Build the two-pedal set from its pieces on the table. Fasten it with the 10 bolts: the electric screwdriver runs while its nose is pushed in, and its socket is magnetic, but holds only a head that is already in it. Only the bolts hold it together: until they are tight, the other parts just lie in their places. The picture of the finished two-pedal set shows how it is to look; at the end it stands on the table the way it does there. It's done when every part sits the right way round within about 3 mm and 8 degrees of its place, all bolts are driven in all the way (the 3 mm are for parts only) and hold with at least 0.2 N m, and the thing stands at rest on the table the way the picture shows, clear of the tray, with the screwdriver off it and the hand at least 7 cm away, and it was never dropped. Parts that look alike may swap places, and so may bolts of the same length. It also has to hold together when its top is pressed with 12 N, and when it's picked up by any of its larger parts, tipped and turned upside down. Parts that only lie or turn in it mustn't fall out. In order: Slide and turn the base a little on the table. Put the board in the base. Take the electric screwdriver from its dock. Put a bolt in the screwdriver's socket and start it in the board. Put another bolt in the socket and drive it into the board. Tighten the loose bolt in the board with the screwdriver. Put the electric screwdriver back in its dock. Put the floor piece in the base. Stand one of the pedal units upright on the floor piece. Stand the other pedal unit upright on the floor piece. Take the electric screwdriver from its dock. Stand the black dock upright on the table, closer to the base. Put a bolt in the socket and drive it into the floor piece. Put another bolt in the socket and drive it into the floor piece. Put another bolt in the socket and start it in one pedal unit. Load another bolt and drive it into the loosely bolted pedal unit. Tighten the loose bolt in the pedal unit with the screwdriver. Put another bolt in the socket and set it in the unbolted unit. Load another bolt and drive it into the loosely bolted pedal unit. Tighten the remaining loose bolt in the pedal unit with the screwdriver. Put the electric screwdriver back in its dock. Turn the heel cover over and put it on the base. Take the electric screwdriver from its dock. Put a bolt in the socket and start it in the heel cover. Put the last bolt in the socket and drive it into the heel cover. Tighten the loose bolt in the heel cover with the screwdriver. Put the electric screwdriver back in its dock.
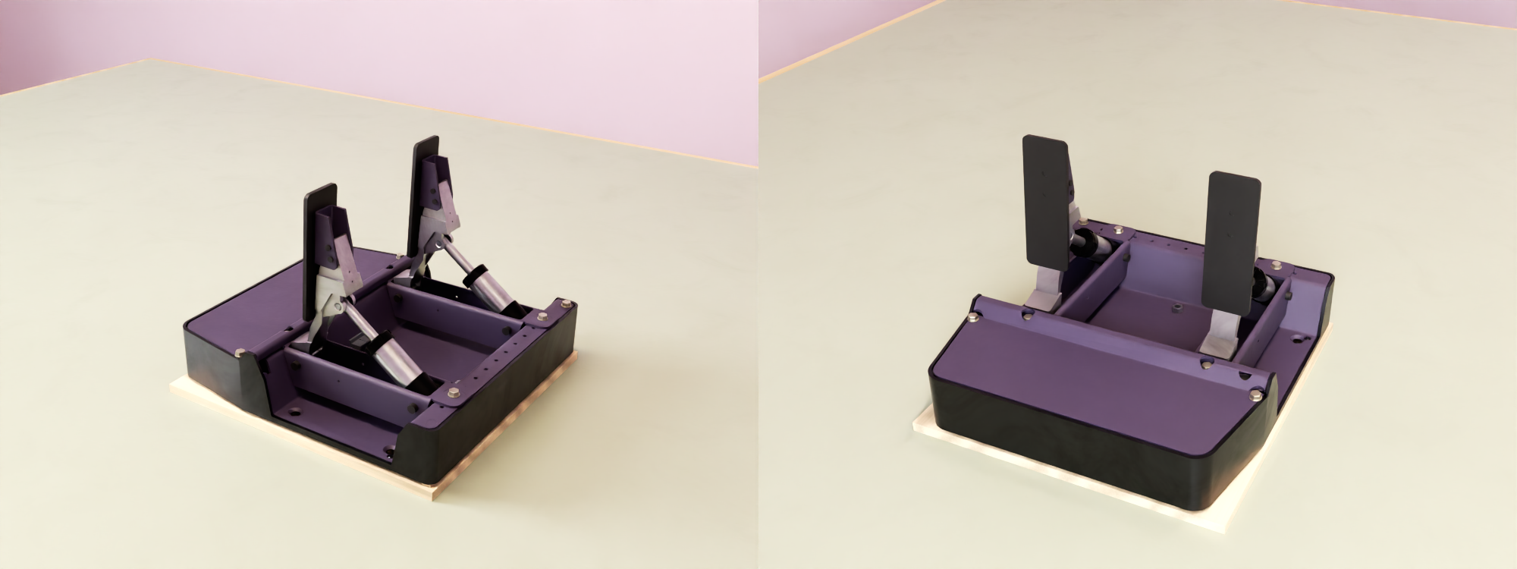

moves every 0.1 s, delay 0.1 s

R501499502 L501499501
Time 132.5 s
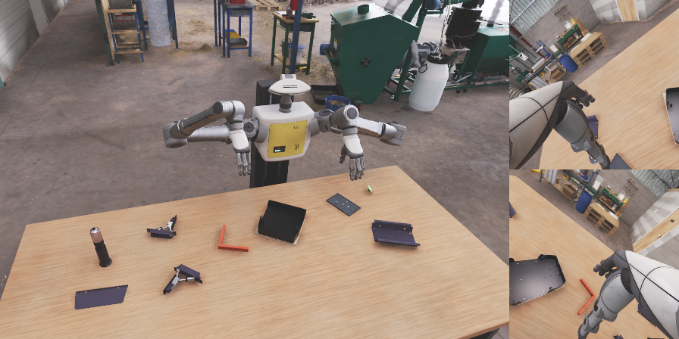C536 R493703544499600500529501404103t509490633i525612635m507613635r489613631e413695587 L607706545500600501472499596104t509510633i525388635m507387635r489387631e673694604

hold
R500499501
hold
hold
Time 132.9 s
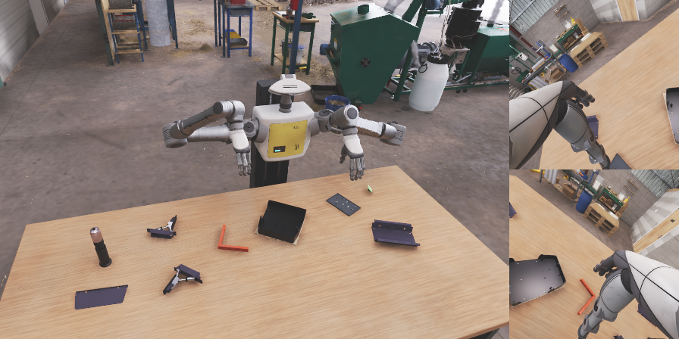C536 R493703544499600501529501404103t509490633i525612635m507613635r489613631e413695587 L607706545501600501472499596104t509510633i525388635m507387635r489387631e673694604

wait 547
R501497502 L500497502
R501493502e501495498 L500493502
R500487501e501488499 L501487502
R500482501e500483499 L501482502e500483500
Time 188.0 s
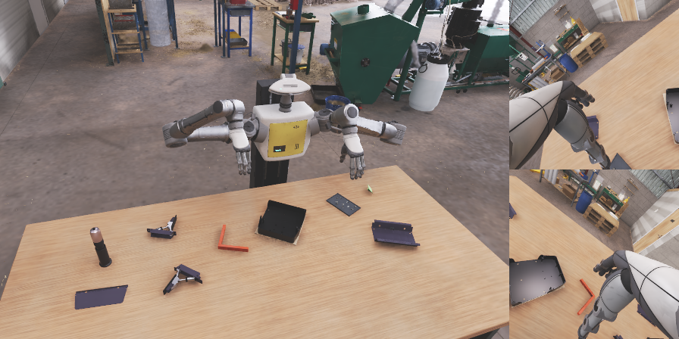C536 R493701544499600501529501404103t509490633i525612635m507613635r489613631e413694586 L607704545501600501472499596104t509510633i525388635m507387635r489387631e673693604

R501478502e501479498 L501478502e500479500
R501473502e501475498 L500474501e500475499
R500469502e501471498 L501470501e500472499
R500466501e500468498 L501466501e500468499
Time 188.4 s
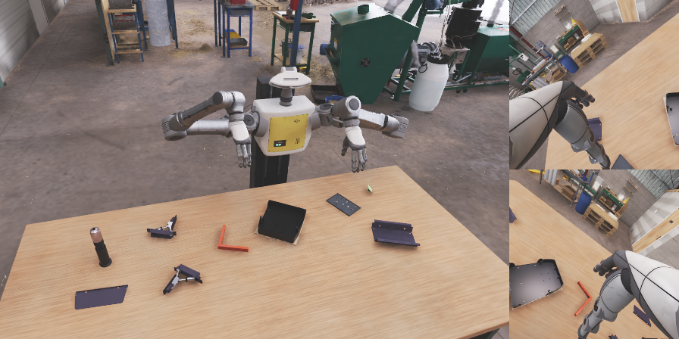C536 R493691544499600501529501404103t509490633i525612635m507613635r489613631e413685587 L606694545501600501472499596104t509510633i525388635m507387635r489387631e673683604

R501464501e500465498 L501463502e501465499
R501463502e500463497 L500463502e501464498
R501462502e499462496 L500462502e502463497
R500462502e498461495 L501462501e503463496
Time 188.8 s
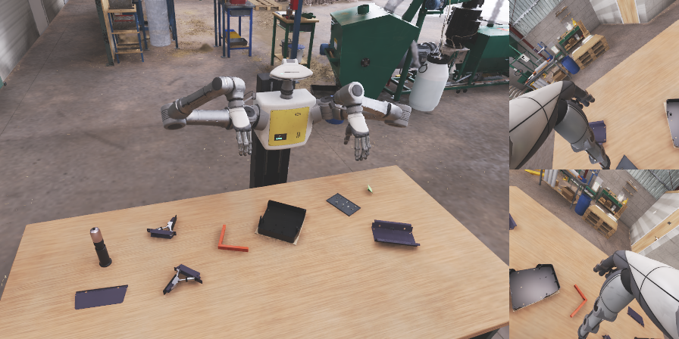C536 R493676544499600501529501404103t509490633i525612635m507613635r489613631e414671587 L606679545501600501472499596104t509510633i525388635m507387635r489387631e672669605

R500462502e497461494 L501463501e504463495
R500465502e496462493 L501466502e505465494
R501468501e495464492 L501468502e506466493
R501471501e495467491 L501471502e506469492
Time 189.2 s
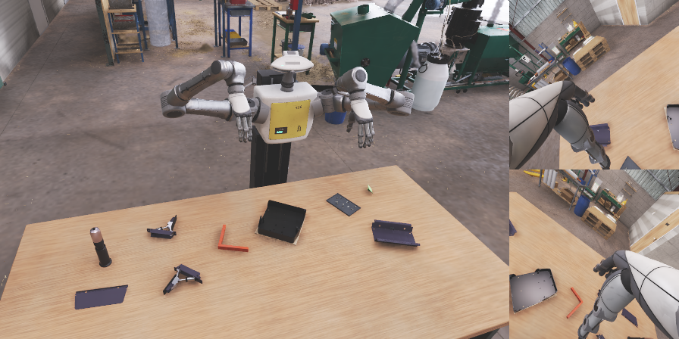C536 R493661545499600501529501404103t509490633i525612635m507613635r489613631e415656588 L607664545501600501472499596104t509510633i525388635m507387635r489387631e671654606

R500475502e494471491 L501475501e507473491
R500480502e494475491 L501480501e507477491
R500485501e494480490 L501485502e507483491
R501491501e495486490 L501490502e506489491
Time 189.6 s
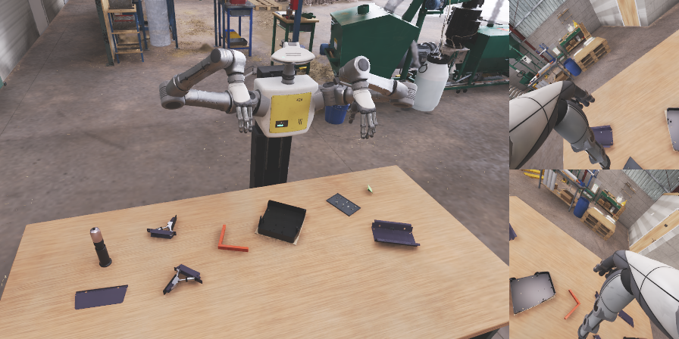C536 R493651544499600501529501404103t509490633i525612635m507613635r489613631e415644589 L607654545501600501472499596104t509510633i525388635m507387635r489387631e671642606

R501496502e495492491 Le506494492
Re497497492 Le504498494
L500500502
hold
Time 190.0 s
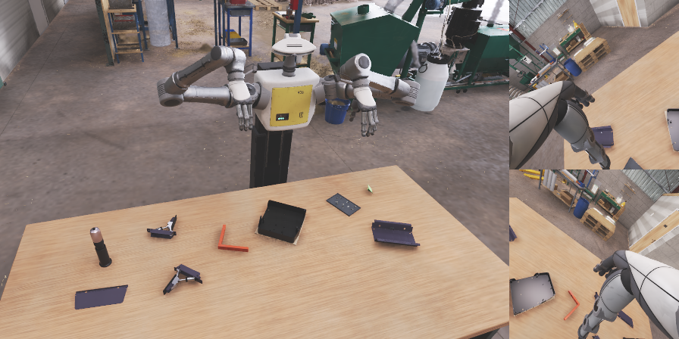C536 R493650544499600501529501404103t509490633i525612635m507613635r489613631e413642588 L607653545500600501472499596104t509510633i525388635m507387635r489387631e672641604

hold
hold
hold
hold
hold
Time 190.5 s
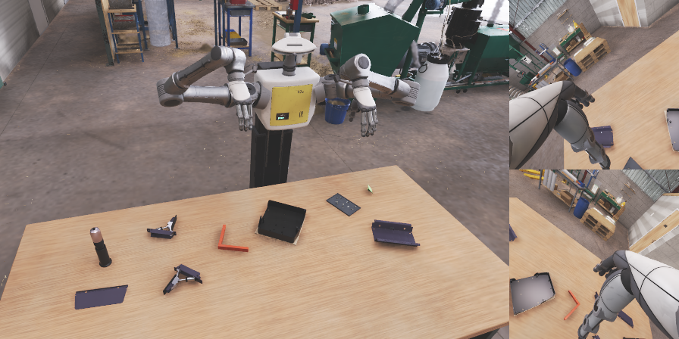C536 R493650544499600501529501404103t509490633i525612635m507613635r489613631e413642587 L606653545501600501472499596104t509510633i525388635m507387635r489387631e672641604

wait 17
L500501502
L497506502500501500500e502496503
L492515502500503500500t500497501i500503501m500503500r500503500e504492507
L486526504499505500500t501494501i500506501m500506500r500506500e504494507
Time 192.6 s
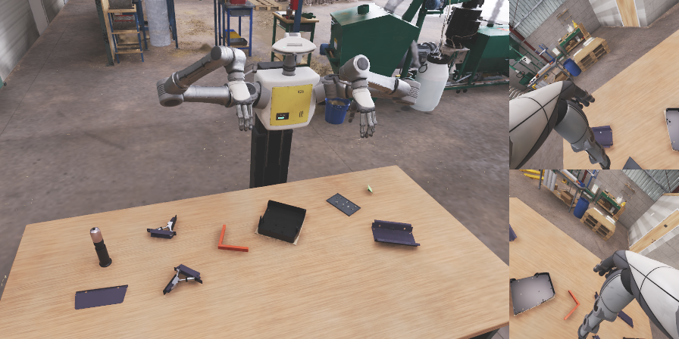C536 R493650544499600501529501404103t509490633i525612635m507613635r489613631e413642587 L605655545501600501473499596104t509510633i525388635m507388635r489387631e673640604

L481535506499506501500t501491500i500509500m500509500r500509500
L476543507500507501500t502490500i500510500m500510500r500510500
L474548507500508501500t502491499i500509499m500511500r500510500e496527488
L474548506500509500500t502491500i500509500m500511500r500510500
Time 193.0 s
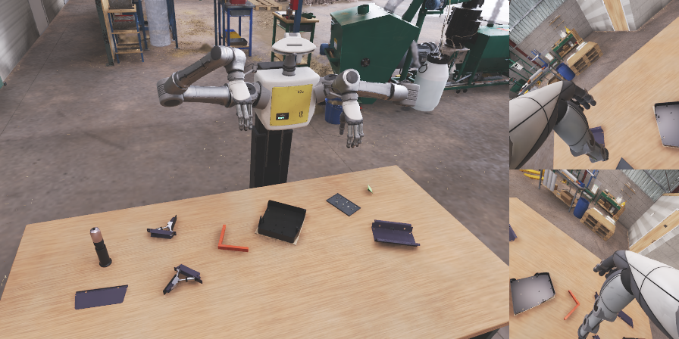C536 R493650544499600501529501404103t509490633i525612635m507613635r489613631e413642587 L595674547501600501483499599080t511497634i525401636m506401635r489400631e672645603

L475547506500509501500t502490500i500510500m500511500r500511500
L474547506500509501500t502490500i500510500m500510500r500511500
L474547505499508501500t502489500i500511500m500510500r500511500
L474548505499509501500t502489500i500511500m500511500r500511500
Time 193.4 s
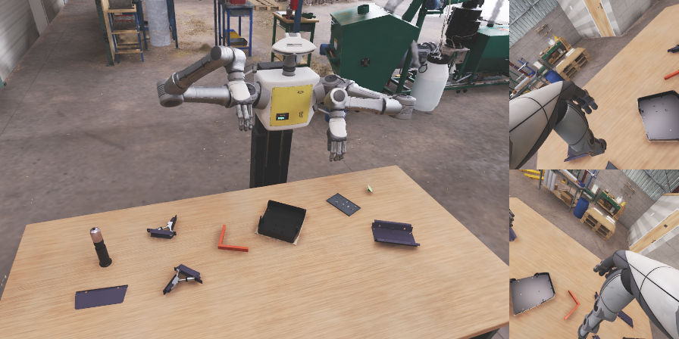C536 R493650544499600501529501404103t509490633i525612635m507613635r489613631e413643587 L586691549501600501494499600058t513486634i525412635m506413635r489412631e670655599

L474548506500509500500t501491501i500511500m500511500r500511500
L475549507500508500500t501491501i500511500m500511500r500511500
L474549508500508501500t501491500i500506500m500505500r500505500e485545494
L474549508499508501500t501496500i500504500m500504500r500504500
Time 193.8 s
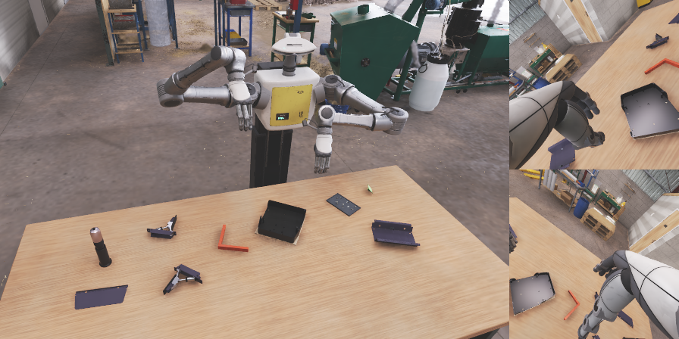C536 R493650544499600501529501404103t509490633i525612635m507613635r489613631e414643587 L574712552501600501507499600032t514474635i525427636m506427635r489426631e664671594

L475548507499509501500m500501500
L475548506500509500500t500495498i500505499m500503499
L474548505500508500500t501488497i499508498m500504499e483533498
L473549505499508501500t500499500i500499500m500501500
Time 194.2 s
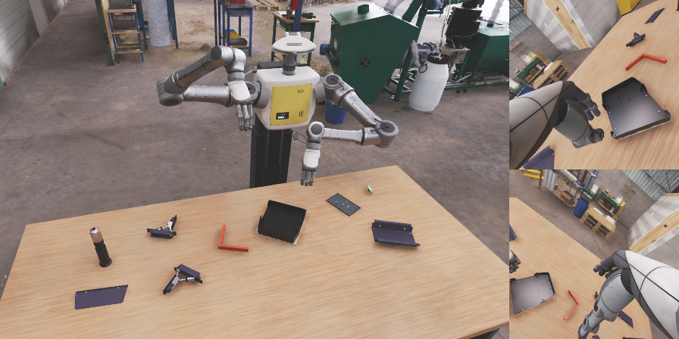C536 R493650544499600501529501404103t509490633i525612635m507613635r489613631e413642587 L562735555501600501521499598018t516466633i525433635m506430635r489429631e655691593

L475548505499508501500i500497501
L478547506500508501500e485530503
L481544505500507501500
L486539503499505501500
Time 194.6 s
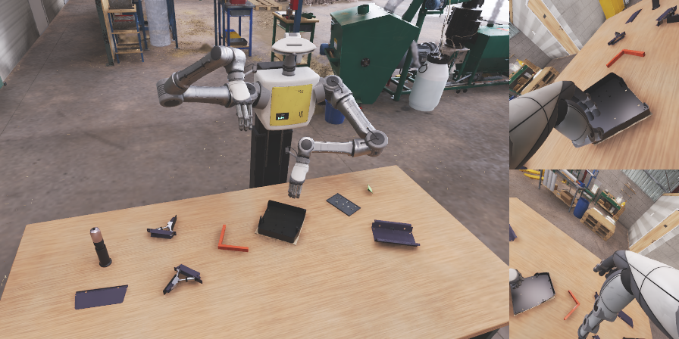C536 R493650545499600501529501404103t509490633i525612635m507613635r489613631e414643587 L552755557500600501532499595023t515469634i525430636m506430635r489429631e648704594

L491530502e492517506
L497520501500501500500
L500510501
L501504501
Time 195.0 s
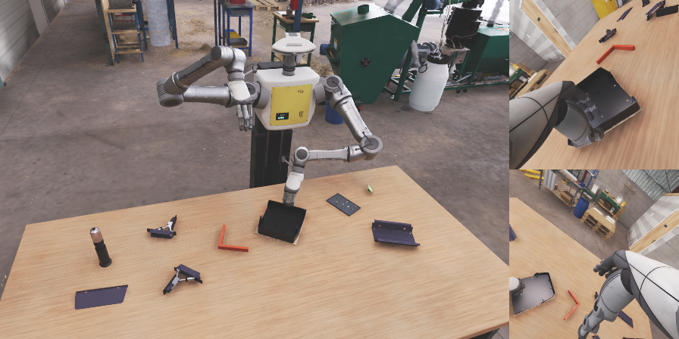C536 R493650545499600501529501404103t509490633i525612635m507613635r489613631e413642587 L549765557500600501534499594023t515469634i525430636m506430635r489429631e646709595

hold
hold
L501499501
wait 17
L501500501
L500502501
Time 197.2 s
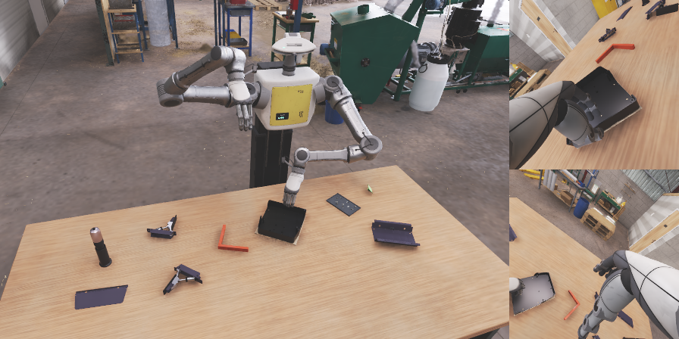C536 R493650544499600501529501404103t509490633i525612635m507613635r489613631e413642587 L549765557500600501534499594023t515469634i525430636m506430635r489429631e646709596

L500506502
L499510502
L500512501
L500511501
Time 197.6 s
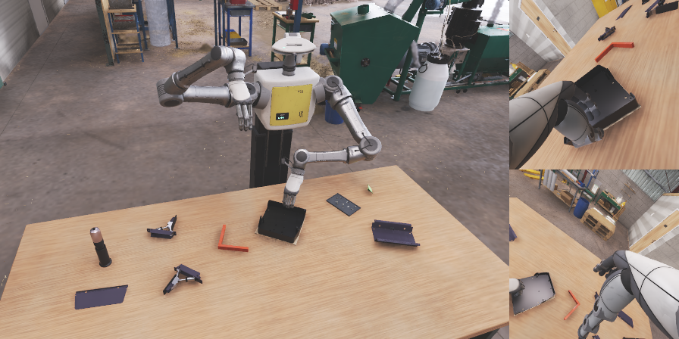C536 R493650544499600501529501404103t509490633i525612635m507613635r489613631e413642587 L549769557500600501534499594023t515469634i525430636m506430635r489429631e645712597

L500508501499500500500
hold
hold
hold
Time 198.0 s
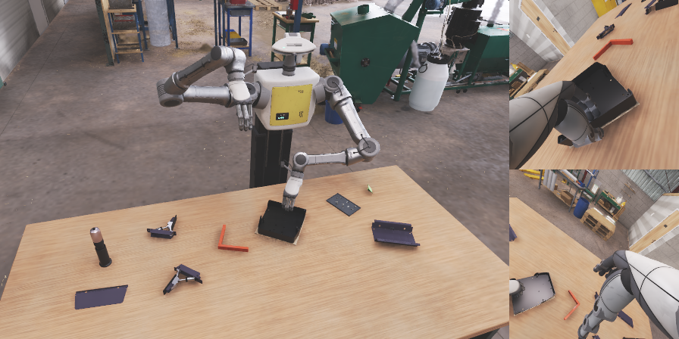C536 R493650544499600501529501404103t509490633i525612635m507613635r489613631e413642587 L549772557500600500534500594023t515469634i525430636m506430635r489429631e645713598

hold
L501500501
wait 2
Lt500497500i500504500m500503500r500503500
Lt501496500i500506500m500505500r500505500
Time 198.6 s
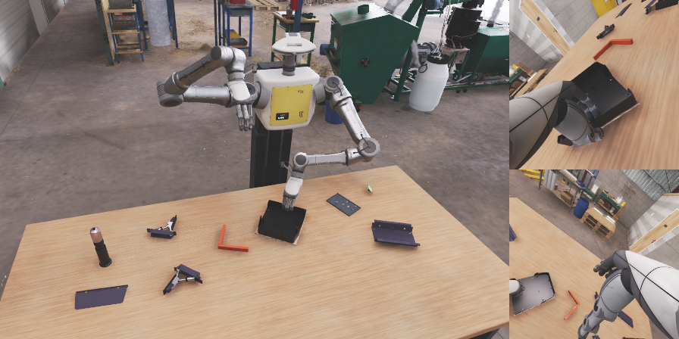C536 R493650544499600501529501404103t509490633i525612635m507613635r489613631e413642587 L549772557500600500534500594023t515469634i525430636m506430635r489429631e645714598

Lt501496500i500506500r500505500
Lt501496500i500506500m500505500r500505500
Li500506499m500505500r500505500
Lt501497500i500506499m500505500r500505500
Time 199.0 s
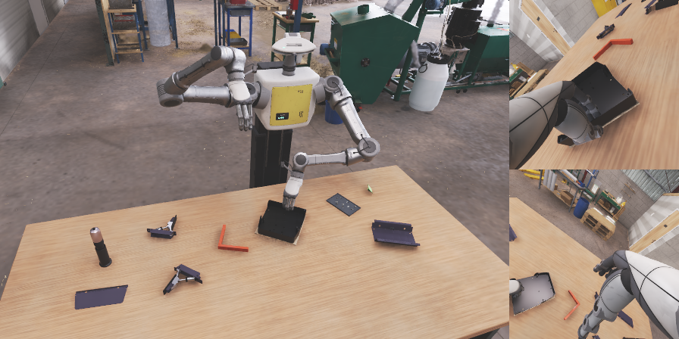C536 R493650544499600501529501404103t509490633i525612635m507613635r489613631e413642587 L549772557500600500534500594009t516463634i525439636m506437635r489436631e645714598

Lt501497500i500505500m500505500r500505500
Lt501496500i500499500m500505500r500505500
Li500499500m500501500r500505500
Lt501496500m500499499r500501500
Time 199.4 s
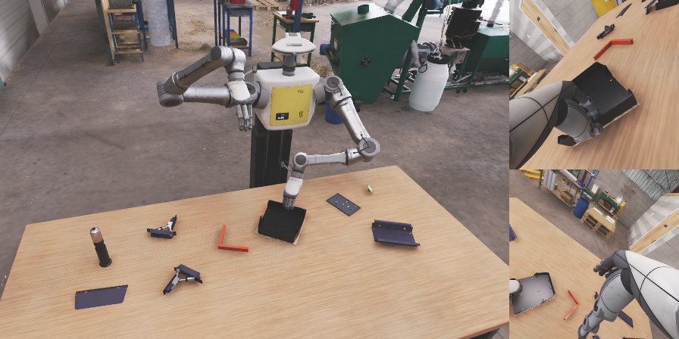C536 R493650544499600501529501404103t509490633i525612635m507613635r489613631e413642587 L549772557500600500534500594003t517460634i525440636m506441636r489441632e645714598

Lr500500499
Lt501497501
Lt500499500i500502499r500502499
Lt501490496i499508497m500504499
Lt502477489i497515494m500507497r500504498
Lt504469483i496519491m499510495r500506498
Lt503470484
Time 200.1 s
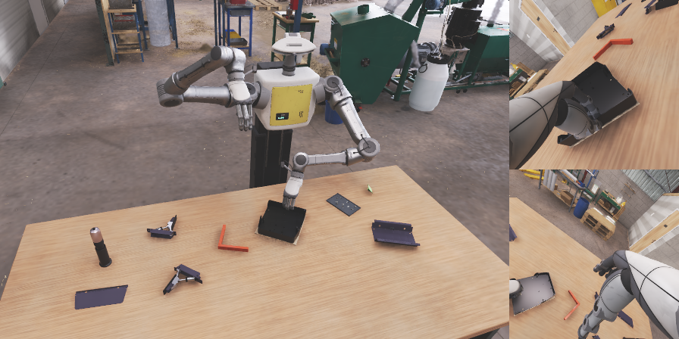C536 R493650544499600501529501404103t509490633i525612635m507613635r489613631e413642587 L549772557500600500534500594000t518454633i525441635m507441635r489441631e645714598

Lt503471485i499519492
Lt503471485i502519492r500506497
Lt503471485
Lt502471485
Lt502471485r500505498
Lt502471485
Lt502471485i502519491
Lt501471485
Lt501471485
Lt501471485
Lt500471485
Lt500471485
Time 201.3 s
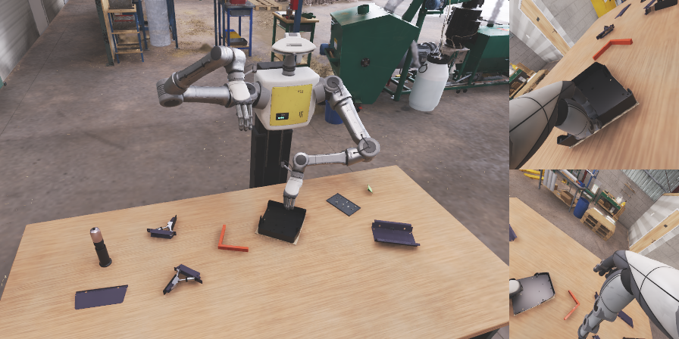C536 R493650544499600501529501404103t509490633i525612635m507613635r489613631e414642587 L549772557500600500534500594000t518454633i519442635m506441634r488442631e645714598

Lt500471485
Lt500471485
Lt499471485i502520491
Lt499471485
Lt499471485i501519491
Lt499471485i499516492
Lt498471485
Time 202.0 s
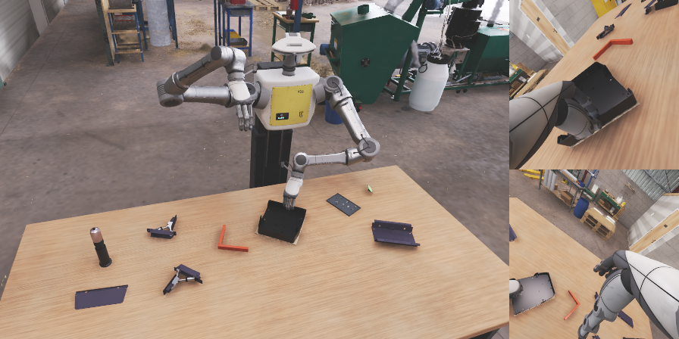C536 R493650544499600501529501404103t509490633i525612635m507613635r489613631e413642587 L549772557500600500534500594000t518454633i523442635m506441634r488442631e645714598

Lt498471485i498516493
Lt498471485i495512495
Lt498471485i496513494
Lt498472485i497516493
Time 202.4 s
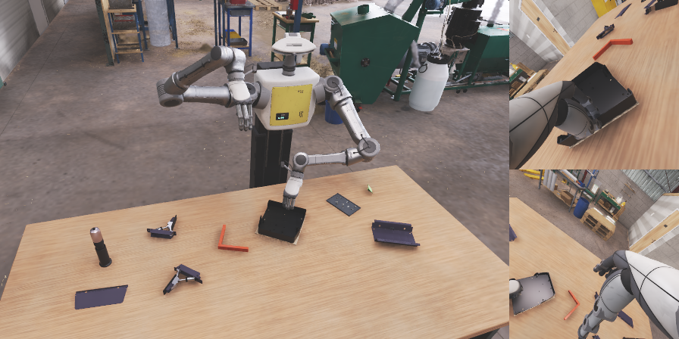C536 R493650544499600501529501404103t509490633i525612635m507613635r489613631e413642587 L549772557500600500534500594000t518454633i525442635m506441634r488442631e645714598

Lt498472485i497515493
Lt498472485
Lt498472486
Lt498472486i496514494r501506498
Lt498472486
L503498502500501500500t497472486
L506497502500503500500t497472486i497515493r500506497
L511498502500505500500t497472486i497516493
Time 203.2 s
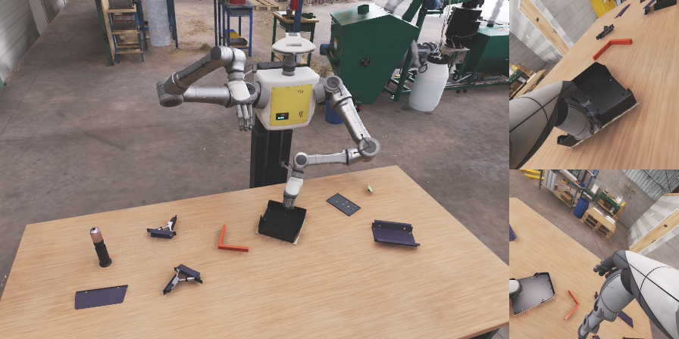C536 R493650544499600501529501404103t509490633i525612635m507613635r489613631e413642587 L549772557500600500536500593000t518454633i525442635m506442634r489442631e645713598

L514498502500507500500t497472486
L518498501500509500500t497472486
L521498500500510501500t497472486e523481504
L522498499500511500500t497472486r500505498
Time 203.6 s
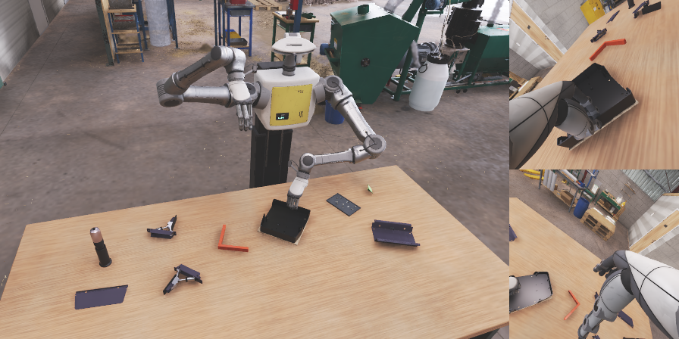C536 R493650544499600501529501404103t509490633i525612635m507613635r489613631e414642587 L556772557500600500548500588000t518454633i524442635m506442634r489443631e655708600

L522498498500511500500t497472486
L521498497500511500500t497472486i498517492
L521497495500511500500t496472486
L521498495500511500500t496472486i497516493
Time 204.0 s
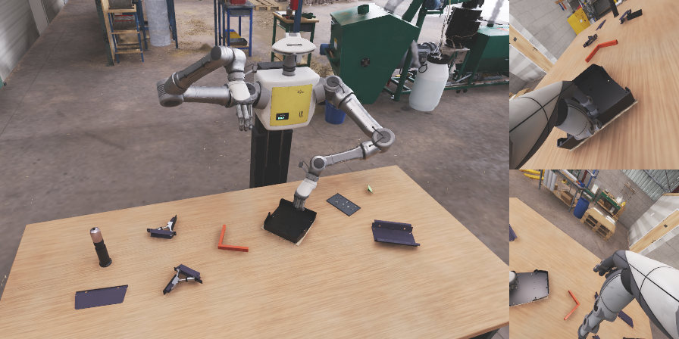C536 R493650544499600501529501404103t509490633i525612635m507613635r489613631e413642587 L564772555500600500560500580000t518454633i527442635m506442634r489443631e661702601

L520499494500511500500t496472486i495513494m500507497
L519499493500512500500t496472486
L519499492500512500500t496472486i495515494
L518499493501510500500t496472486i495516493
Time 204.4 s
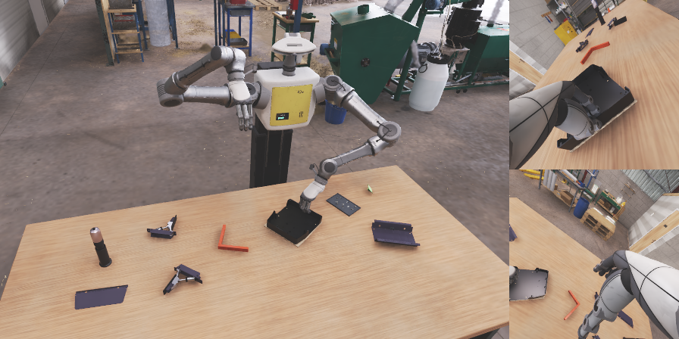C536 R493650544499600501529501404103t509490633i525612635m507613635r489613631e413642587 L572772552500600500573500569000t518454633i527441635m506442634r489444631e667693602

L515499493500508500500t496472486
L512499495500506500500t496473486i495517492
L508499497500504500500t496472486i496518491m500508496
L505498498t496472486i497519491
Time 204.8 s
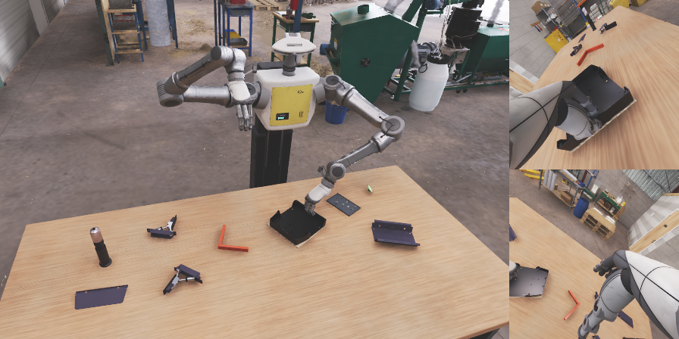C536 R493650544499600501529501404103t509490633i525612635m507613635r489613631e413642587 L577772549500600500580500560000t518454633i522441635m506442634r489444630e669684600

Lt496472486i499520490
Lt496472486i501521490
Lt495472486
L500499502t495472486i497518492
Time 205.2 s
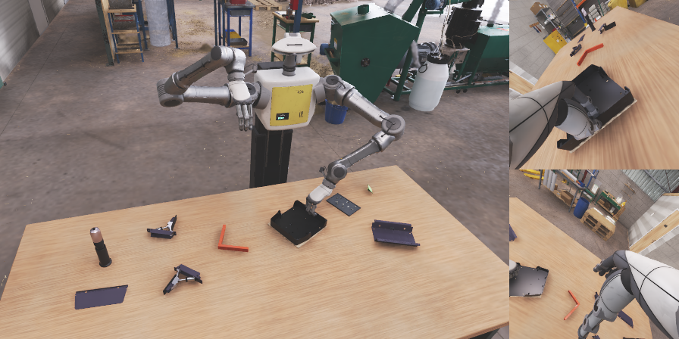C536 R493650544499600501529501404103t509490633i525612635m507613635r489613631e413642587 L578772548500600500580500560000t518454633i524442635m506443634r489444630e669683600

Lt495472486i497517493r500503499
Lt495472486i499519491
Lt495472486i500521490
Lt495472486i499519491
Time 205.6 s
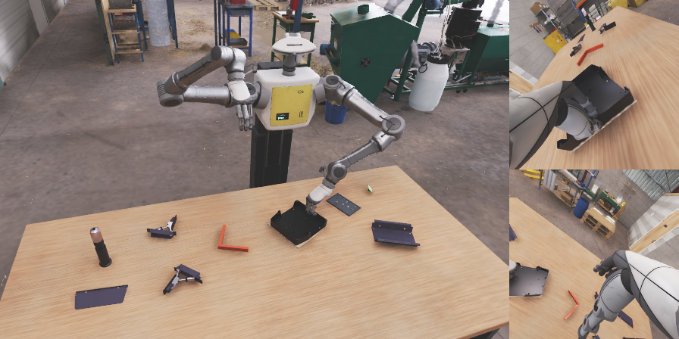C536 R493650544499600501529501404103t509490633i525612635m507613635r489613631e413642587 L578772549500600500580500559000t518454633i521442635m506443634r488444631e669683600

Lt495472486i500520490
Lt494472486i498518491
Lt494472486
Lt494472486i496515494
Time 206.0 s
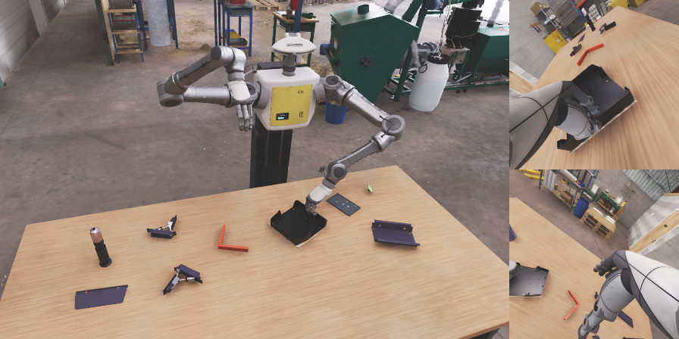C536 R493650544499600501529501404103t509490633i525612635m507613635r489613631e413642587 L578772548500600500580500560000t518455633i530443635m506444634r488445630e669683600

Lt495471486i493510496m500506497
Lt495471485i493512495
Lt495471486i494515494
Lt495472486i495517492
Lt495472486
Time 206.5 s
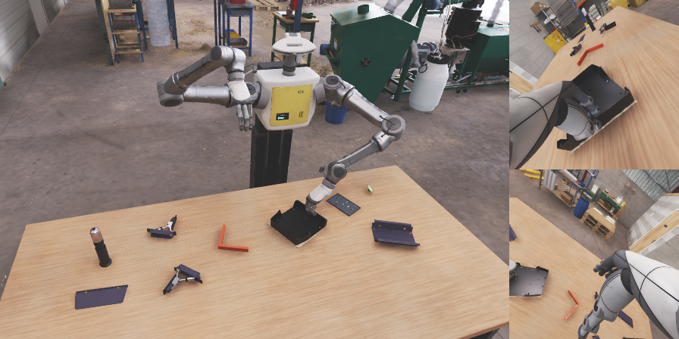C536 R493650544499600501529501404103t509490633i525612635m507613635r489613631e413642587 L578772549500600500580500560000t518455633i527442636m506443634r488444631e669683600

Lt495472486
Lt495471486i494515493
Lt495471486
Lt495471486i494516492
Lt496481492i497511495m500505498r500502499
Lt499496498i500503499m500501499r500501500
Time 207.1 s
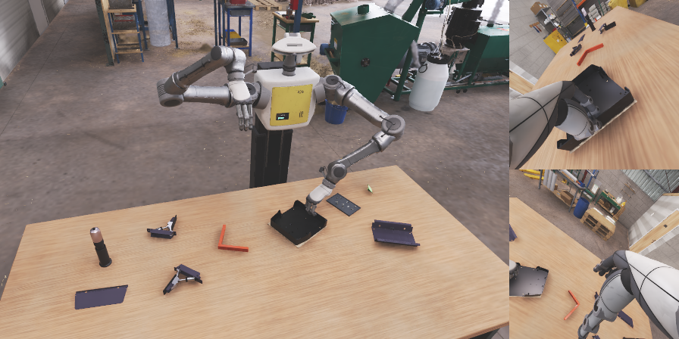C536 R493650544499600501529501404103t509490633i525612635m507613635r489613631e413642587 L578772549500600500580500560000t518455633i525442635m507443634r488444631e669683600

Lt500501500i501499500m500499500r500499500
Li501499500
Li501499500m500499500r500498500
Lt500500499i501499500m500499500
Lt500503500i501496500m500496500r500496500
